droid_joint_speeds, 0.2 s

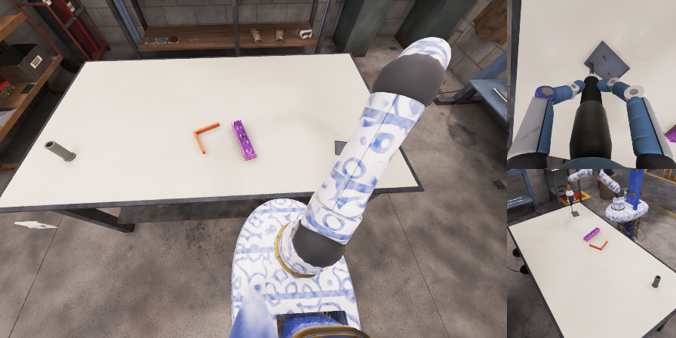R joints 28 40 -19 76 14 66 -136, 487 -347 141, 1 0 -100, 4 100 0, 23, tips 0 -19 146, 17 8 146, -16 10 147. Torso joints 454. Base. Camera 5 148 700, 48 -2 -88, -5 -100 0

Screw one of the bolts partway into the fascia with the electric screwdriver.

[0.12, 0.02, 0.17, -0.06, -0.10, 0.01, -0.60, 0.94, 0.000, 0.000, 0.000, 0.000, 0.000, 0.000, 0.000, 0.000, 0.000, 0.000, 0.000, 0.000, 0.00]
